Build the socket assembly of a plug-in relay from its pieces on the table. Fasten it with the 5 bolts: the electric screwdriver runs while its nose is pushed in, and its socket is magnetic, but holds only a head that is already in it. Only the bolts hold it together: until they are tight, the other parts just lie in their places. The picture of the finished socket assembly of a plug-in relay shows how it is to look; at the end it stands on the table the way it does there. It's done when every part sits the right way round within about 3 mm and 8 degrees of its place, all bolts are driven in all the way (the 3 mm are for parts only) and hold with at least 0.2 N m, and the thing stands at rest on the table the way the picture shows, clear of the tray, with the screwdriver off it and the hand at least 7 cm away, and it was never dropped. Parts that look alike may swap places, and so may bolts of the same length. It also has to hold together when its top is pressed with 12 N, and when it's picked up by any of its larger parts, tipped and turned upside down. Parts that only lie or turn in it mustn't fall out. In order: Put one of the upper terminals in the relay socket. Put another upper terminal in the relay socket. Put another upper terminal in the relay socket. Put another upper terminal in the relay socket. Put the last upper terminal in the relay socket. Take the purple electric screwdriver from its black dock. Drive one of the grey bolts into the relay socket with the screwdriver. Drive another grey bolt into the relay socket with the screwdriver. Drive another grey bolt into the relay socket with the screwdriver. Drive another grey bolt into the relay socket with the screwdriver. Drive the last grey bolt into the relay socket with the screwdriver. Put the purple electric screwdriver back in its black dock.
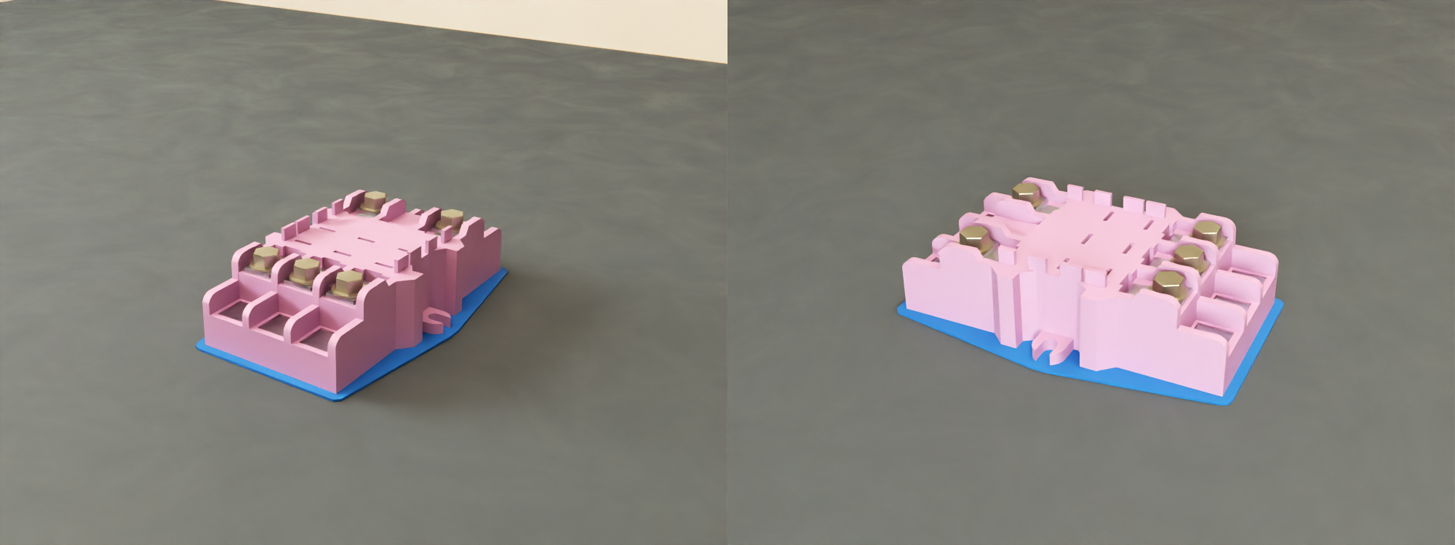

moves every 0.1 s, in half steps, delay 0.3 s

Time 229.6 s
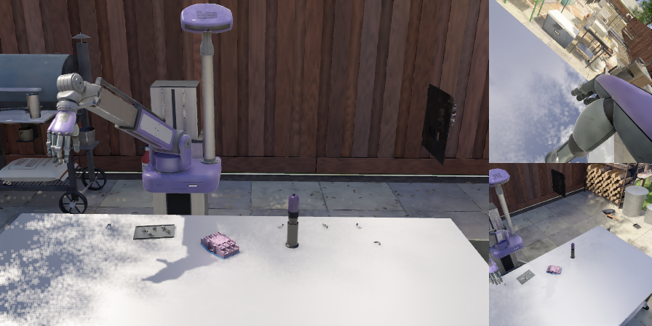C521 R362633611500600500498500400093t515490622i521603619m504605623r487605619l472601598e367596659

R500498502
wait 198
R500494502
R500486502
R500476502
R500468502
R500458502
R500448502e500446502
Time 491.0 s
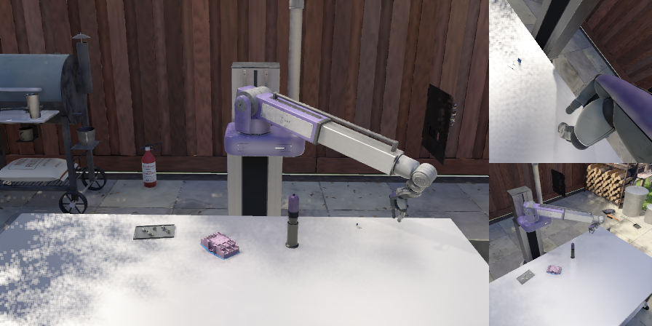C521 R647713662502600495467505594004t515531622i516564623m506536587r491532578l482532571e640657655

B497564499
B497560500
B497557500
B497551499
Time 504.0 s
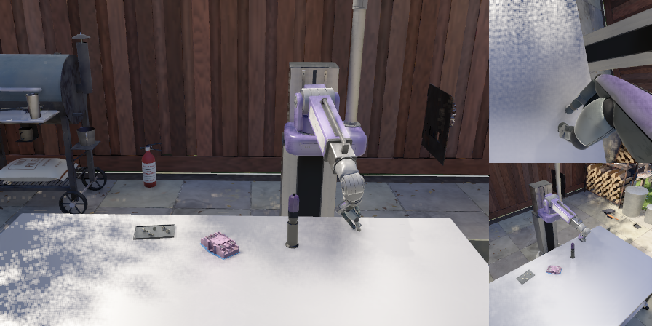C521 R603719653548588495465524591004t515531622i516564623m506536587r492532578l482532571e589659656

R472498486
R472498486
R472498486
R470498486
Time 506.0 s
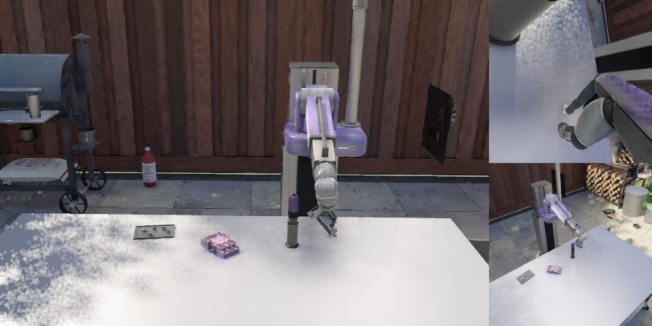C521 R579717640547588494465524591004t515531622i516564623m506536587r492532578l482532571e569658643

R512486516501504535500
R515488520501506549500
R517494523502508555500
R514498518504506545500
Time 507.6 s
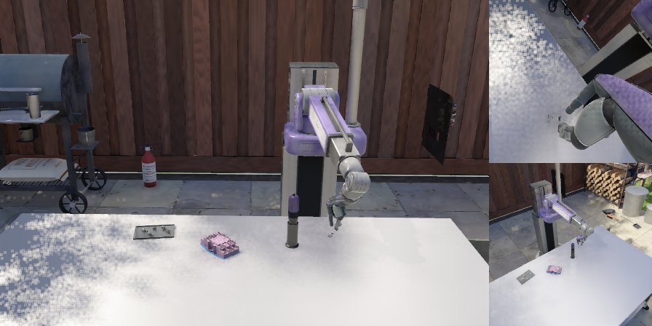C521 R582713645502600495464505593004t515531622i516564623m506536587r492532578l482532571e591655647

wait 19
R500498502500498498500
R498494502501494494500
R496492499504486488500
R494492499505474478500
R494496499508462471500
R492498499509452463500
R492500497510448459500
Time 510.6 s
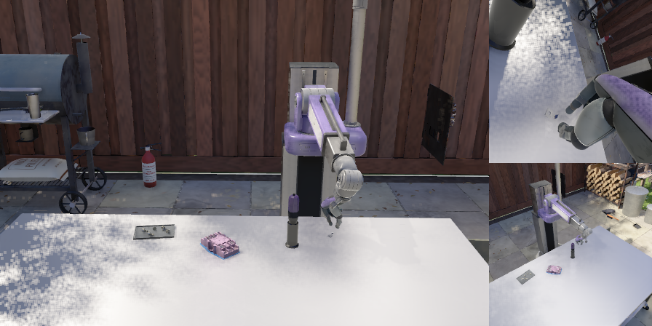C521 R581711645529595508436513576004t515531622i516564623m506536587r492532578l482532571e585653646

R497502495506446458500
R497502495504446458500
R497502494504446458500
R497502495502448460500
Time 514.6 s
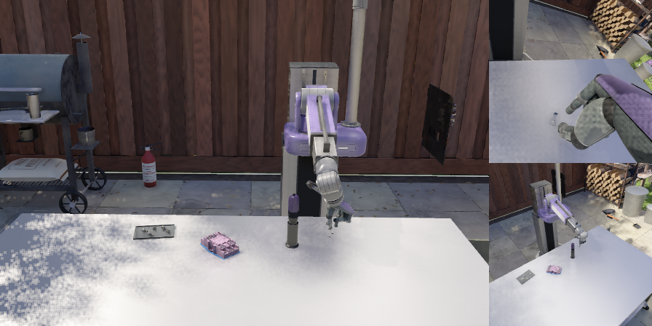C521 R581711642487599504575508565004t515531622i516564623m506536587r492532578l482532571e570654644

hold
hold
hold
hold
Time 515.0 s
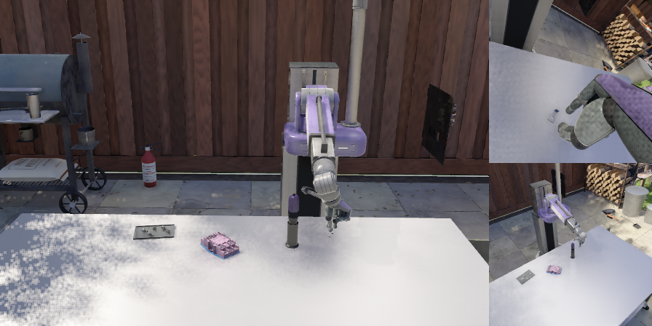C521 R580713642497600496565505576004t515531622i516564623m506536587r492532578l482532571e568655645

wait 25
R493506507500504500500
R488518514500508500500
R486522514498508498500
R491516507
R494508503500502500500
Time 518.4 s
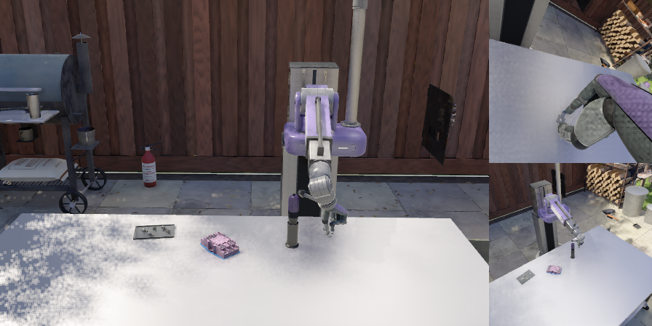C521 R578717644497600496568505573004t515531622i516564623m506536587r492532578l482532571e566659647

R503504505
R503506505
R505504505
R503504505
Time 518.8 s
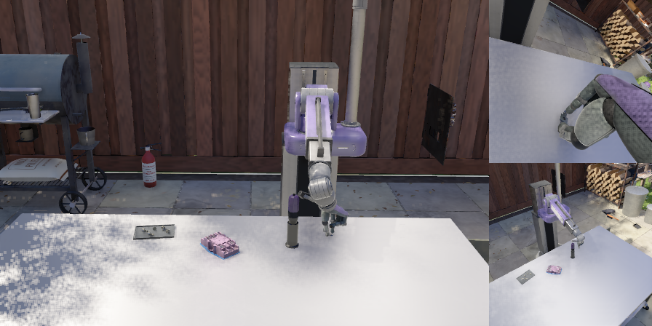C521 R578719644497600496568505573004t515531622i516565623m506536587r492532578l482532571e566660647

R503504506
R503502506
R505500509
R505496509
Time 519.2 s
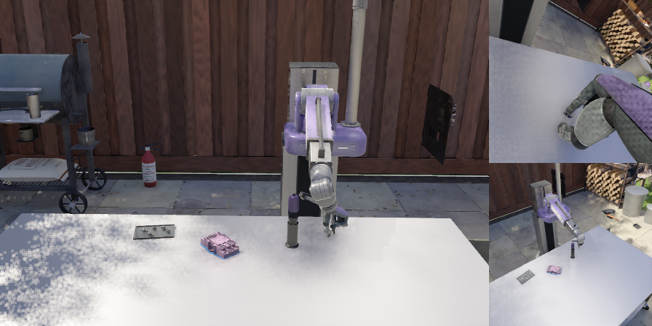C521 R579720645497600496568505573004t515531622i516564623m506536587r492532578l482532571e567661648

R503492506
R501490504
R502490502
R502492502t499504500i500496499
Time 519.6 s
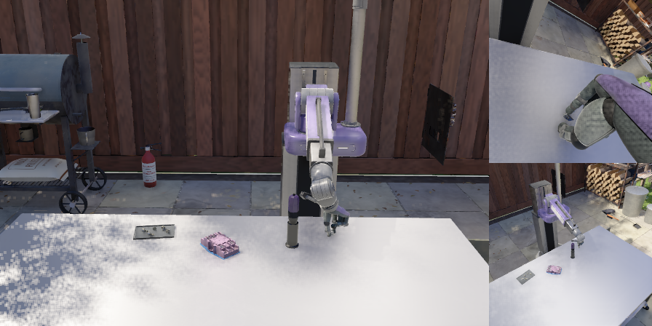C521 R580720646497600496568505573004t515531622i516564623m506536587r492532578l482532571e567661649

R502496502t500504499m500500499r500500499l500500499
R501498504t501507498i501493499m500498496r500499496l501499497
Rt501505498l502499496
R501498504m500498496r500499496l502499496
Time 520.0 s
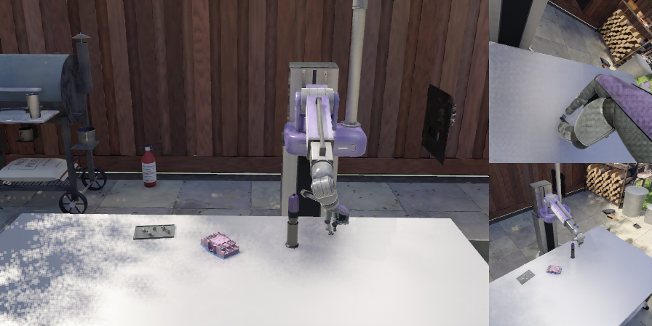C521 R581718647497600496568505573001t515533622i516562622m506536587r492532578l482532571e568660650

R499500504t500505499i501495499m500498496r500499496l501499496
R499500504m500498496r500499496l501499497
R499500504t500505500i501495499m500499496r500499496l501500497
R502498502t500506499i500495498m500499496r500499496l501500497
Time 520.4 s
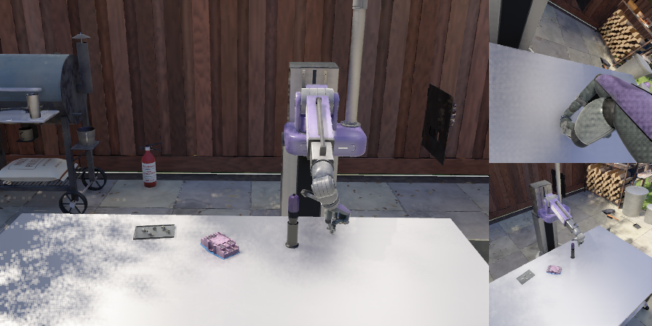C521 R581718647497600496568505573000t516538620i517556621m506534582r492531575l483531566e568660650

R502496502t500507499m500499496r500499496
R502496502t500508498m501499496r500499496l500500498
Ri501496499m501499496r500500496
Rl500501499
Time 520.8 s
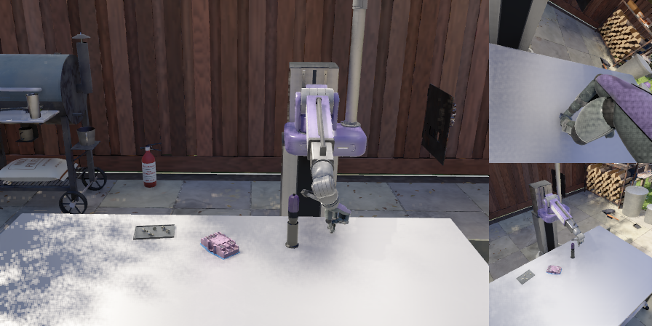C521 R582718648497600496568505573000t516541621i517553620m506533578r492529570l484530562e568660651

Rt501506498i501495498m500500496r500500497
Ri501494498r500500497
Rt501507498
hold
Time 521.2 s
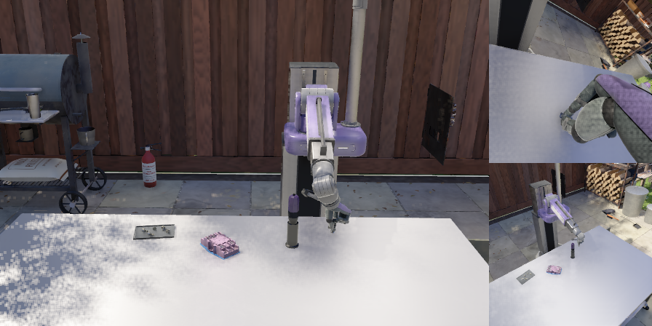C521 R582718648497600496568505573000t516542621i517554621m507533576r492529567l483531559e569659651

hold
R498494502
R498482500
R498474500
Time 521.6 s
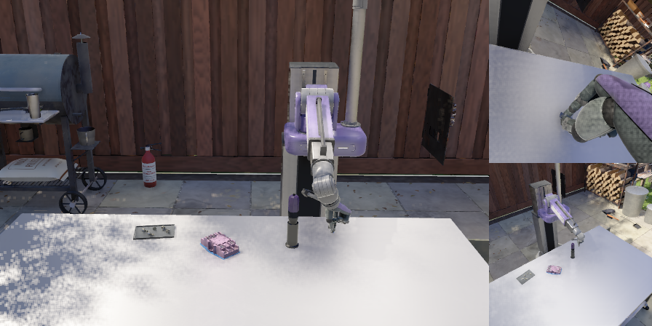C521 R582718648497600496568505573000t516542621i517554620m507533573r492529566l483531559e569659651

R500470500
R500476502
Rt501507497
hold
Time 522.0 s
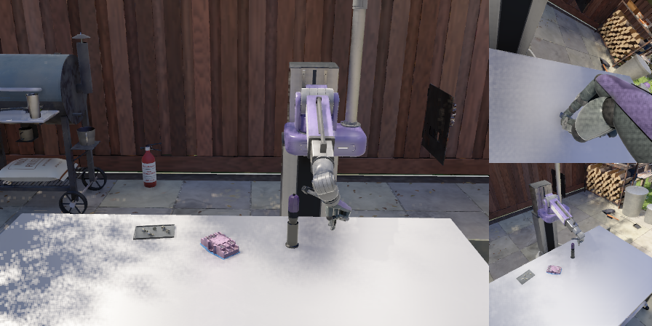C521 R582715648497600496568505573000t516542621i517554620m507533573r492529566l483531559e569657651

hold
hold
hold
hold
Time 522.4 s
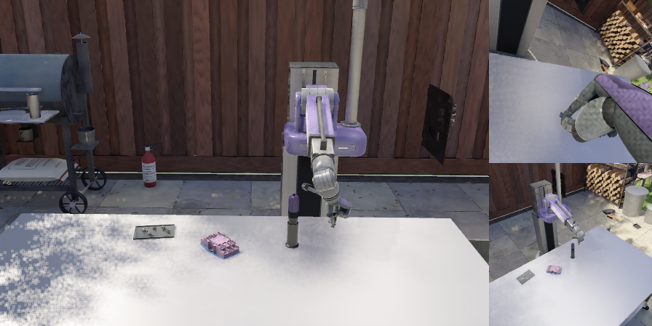C521 R582713648497600496568505573000t516543621i517554621m507533573r492529566l483531559e569655651

hold
Ri500495498
hold
hold
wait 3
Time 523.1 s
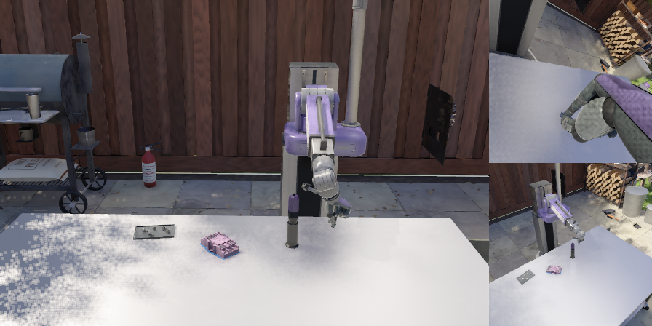C521 R582713648497600496568505573000t516543621i517555620m507533573r492529566l483531559e569655651

hold
hold
hold
hold
hold
Ri501494498
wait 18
R500498500
R498486500500502500500
R496470499500504502500
R490446501502510502500
R484424500503514505500
R482408501505520507500
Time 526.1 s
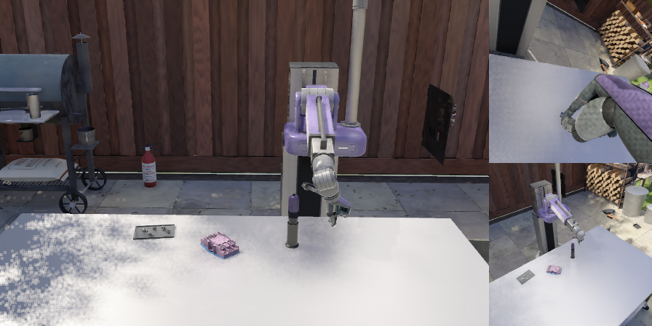C521 R582711648497600496569505572000t516543621i517555620m507533573r492529566l483531559e569654651

R482400501505524507500
R478394499501530508500
R472392496497538510500
R462394483480554511500
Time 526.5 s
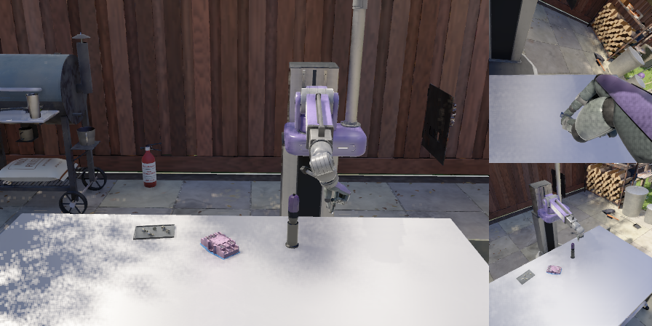C521 R579695648493600499576506564000t516543621i517555620m507533573r492529566l483531559e566643652

R450404465464572511500
R437422445454584510500
R427440427453590505500
R423458431464588501500
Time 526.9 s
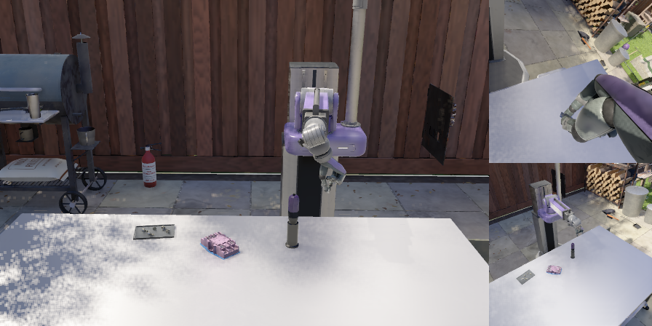C521 R573674645485599494592516537000t516543621i517555620m507533573r492529566l483531559e561624657

R426474451478580495500
R431484476491572489500
R436490497502566484500
R443494518513562480500
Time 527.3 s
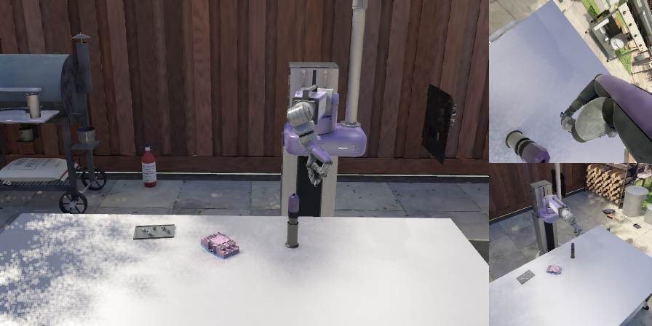C521 R558663632474595481594520474000t516543621i517555620m507533573r492529566l483531559e552613668

R451498535521558477500
R459504545530552476500
R461512545538548475500
R459520533550544473500
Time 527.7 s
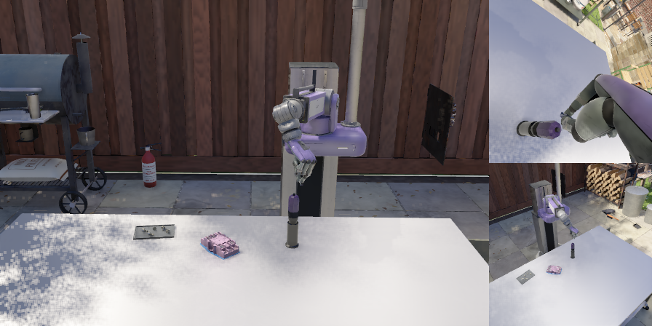C521 R546662633481598497575512435000t516543621i517555620m507533573r492529566l483531559e542612672

R453526516559540470500
R445534500563538468500
R437540491563540470500
R435546491551544479500
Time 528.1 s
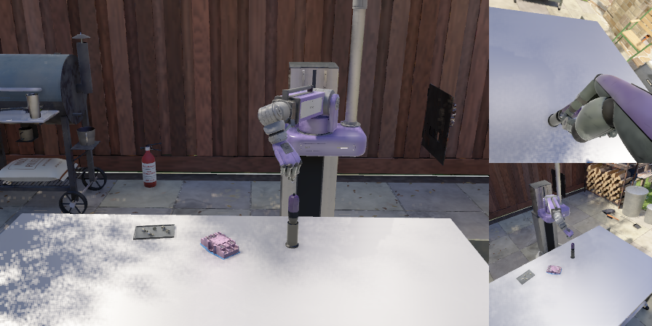C521 R539665642504596528554522419000t516543621i517555620m507533573r492529566l483531559e532613672

R438548493538552487500
R442550498527558494500
R442550496523560497500
R442552496520562499500
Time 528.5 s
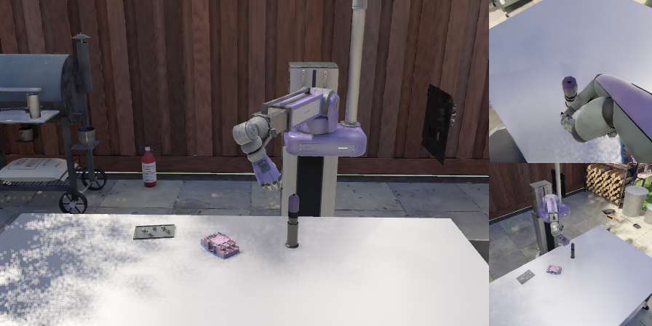C521 R528673641533575557535546418000t516543621i517555620m507533573r492529566l483531559e513623657

R440552496518562499500
R440548498519562497500
R441544500519562497500
R443542502519562497500
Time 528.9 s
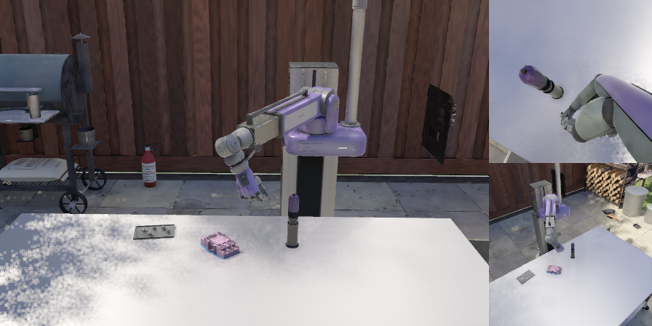C521 R517683640559565548502559419000t516543621i517555620m507533573r492529566l483531559e500633659

R443540502517562494500
R441536502517562492500
R443528502517562492500
R443522502518564490500
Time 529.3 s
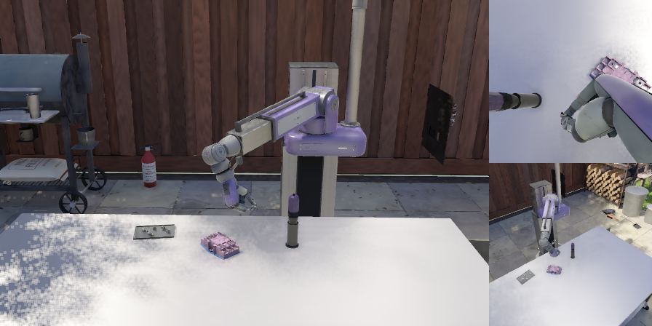C521 R506692639578557526471570434000t516543621i517555620m507533573r492529566l483531559e490641664

R443518500518562490500
R444514498516562488500
R446508498516564488500
R450504499514562488500
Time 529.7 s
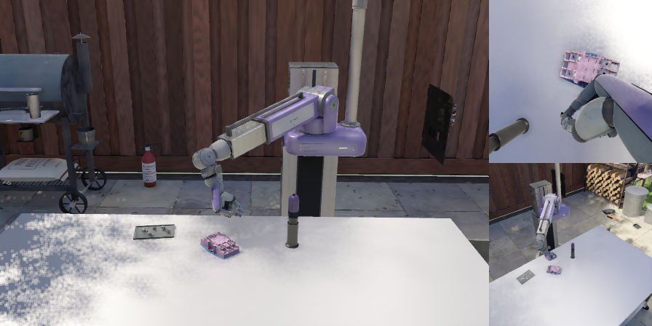C521 R494697638587549496453579460000t516543621i517555620m507533573r492529566l483531559e482647671

R451502501514560488500
R458504500512550488500
R467508501509538491500
R479510503505524495500
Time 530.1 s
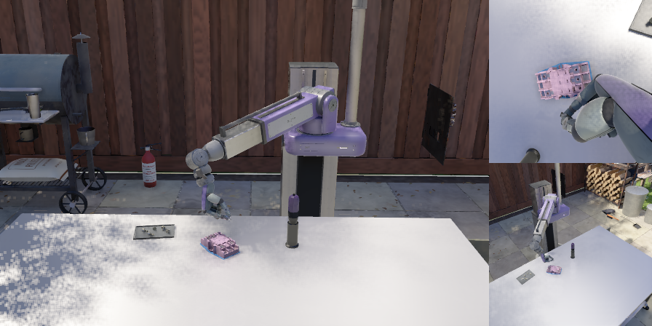C521 R483699636582543463450586491000t516543621i517555620m507533573r492529566l483531559e476650676

R494508503
R500504502500504500500
hold
hold
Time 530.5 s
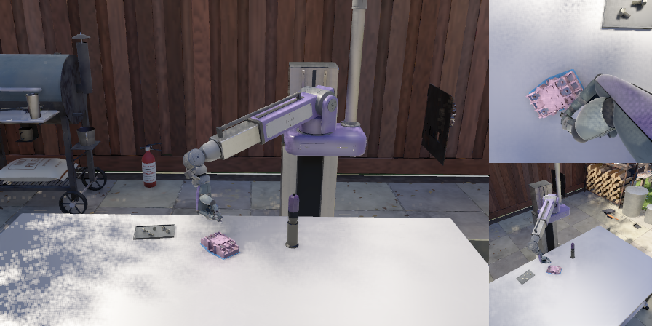C521 R477701636574541447456589507000t516543621i517555620m507533573r492529566l483531559e473651679

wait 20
R500502500
R500512500498498500500
R498520502496496499500
R498524502494496501500
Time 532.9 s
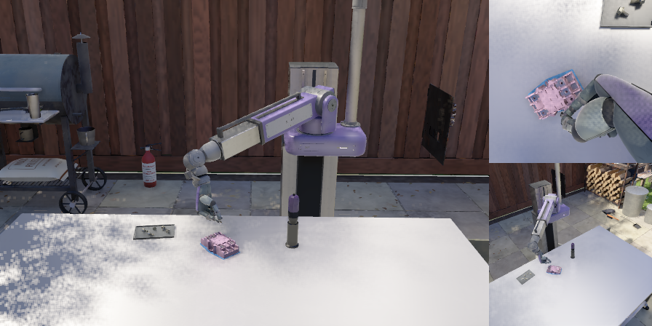C521 R477701636574541446456589507000t516543621i517555620m507533573r492529566l483531559e473652680

R496526501494496501500
R496528499494498501500
R496526499496498501500
R498518502
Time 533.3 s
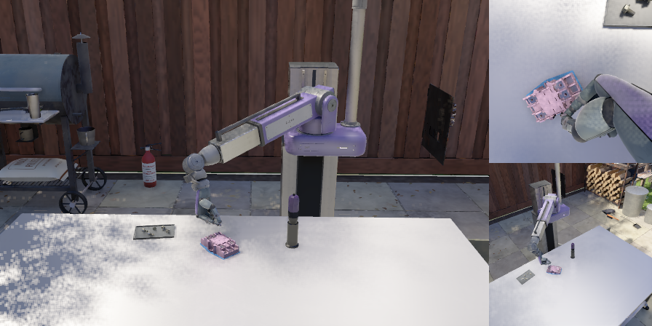C521 R476705636575540447455589504000t516543621i517555620m507533573r492529566l483531559e472655680

R498514502498500500500
R500508500496500497500
R504508499495500495500
R504506499495500495500
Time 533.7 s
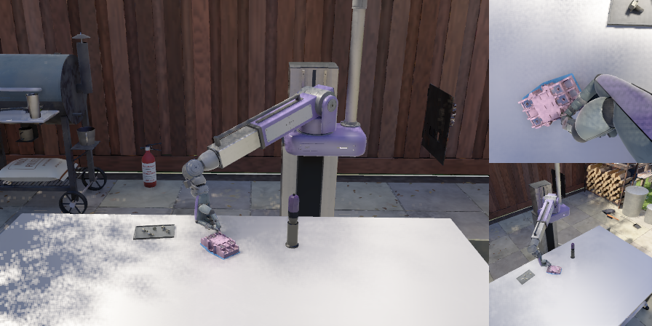C521 R475710636575539447455589501000t516543621i517555620m507533573r492529566l483531559e471660680

R502506498495500495500
R502504500499502494500
R502504500501504492500
R502502500508506487500
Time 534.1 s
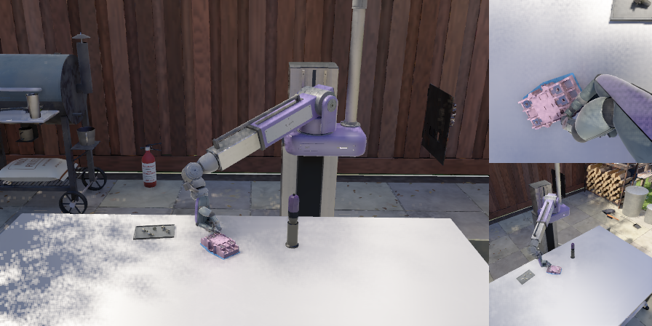C521 R476712635576534445458591498000t516543621i517555620m507533573r492529566l483531559e470663681

R502502500514506484500
R500500500521508483500
R500498500525510481500
R500498498529512482500
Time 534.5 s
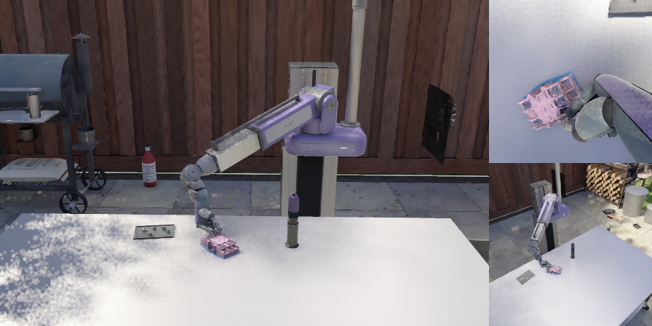C521 R476713635577530444464593502000t516543621i517555620m507533573r492529566l483531559e469665681

R500498498531512484500i501495499
R498498498528512488500
R498498498524510489500
Rt500504499i501494498
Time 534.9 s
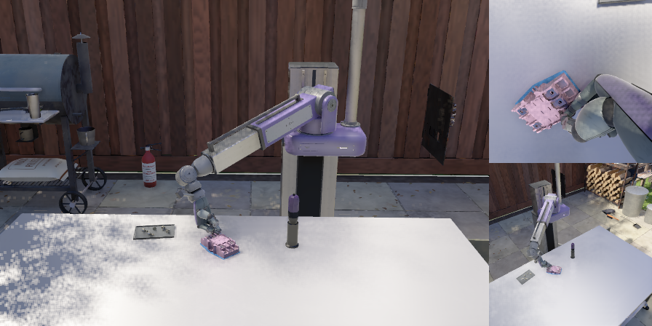C521 R476713635577531444477595521000t516543621i517554620m507533573r492529566l483531559e465664676

R500500500t500505499i501494498
R500498502500500500500
Rt501507498
R500498500
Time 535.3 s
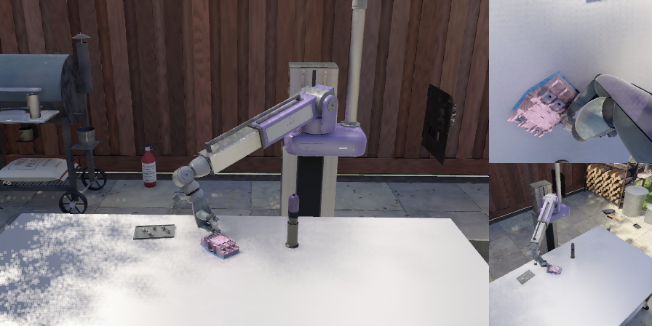C521 R475713635575534443484593534000t516544621i518552620m507533573r492529565l483531559e463663672

hold
hold
hold
hold
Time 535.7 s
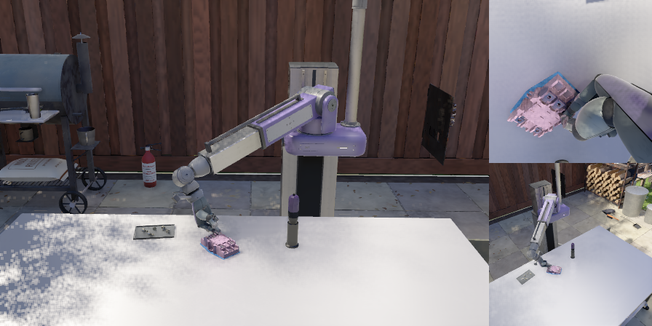C521 R475713635575534443484593534000t515544621i518552620m507533573r492529565l483531559e463663672

hold
R502498500505502507500t502507497i500496499
R502498500514506516500
R502496500523506523500
R500496500527502526500i501495498
R500494500531500527500
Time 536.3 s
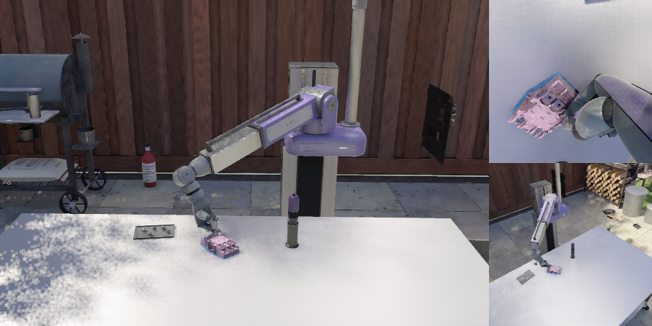C521 R475713635574537444482591537000t515544621i517553620m507533573r492529565l483531559e464663671

R500494500531500525500t501506497
R502492500531500525500
R502492500531498527500t502506498
R502494500531498527500t501503499i500498499
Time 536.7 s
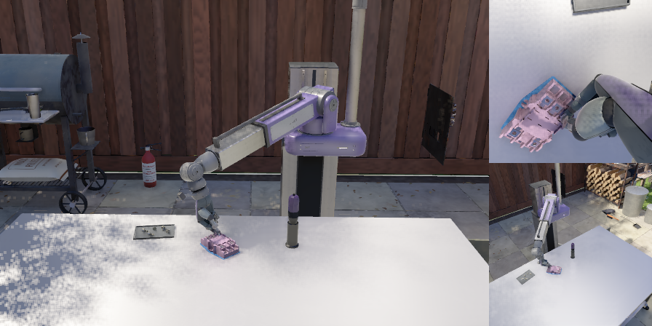C521 R475713635564559452468578553000t516544621i517554620m507533573r492529565l483531559e471657665

R500496500531500527500t501500500i500501500r500500501
R500496500529500524500t500500499r500500501
R500496500527500524500t500501500i499511502m500500509r500500508l500499507
R500500502520500517500t500498500i499509502m500500507r500500505l500499505
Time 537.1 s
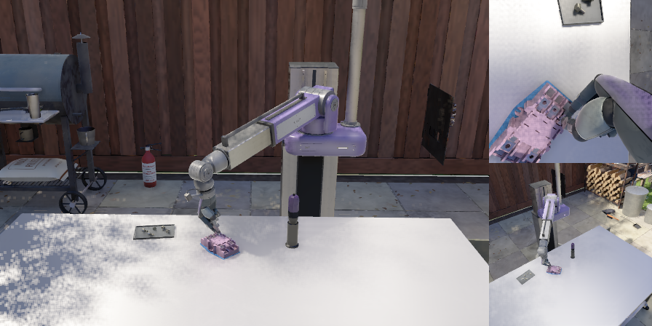C521 R475713635552578467455559568000t515543622i517555620m507533573r492529565l483531559e479652655

R499502504513500510500t500494501i499505501l500500504
Rt499494500i499502501m500501505r499502504l499502504
R500500502t499491500i499505501m500501505r499501503l500501503
R500492502m500501505r499501503
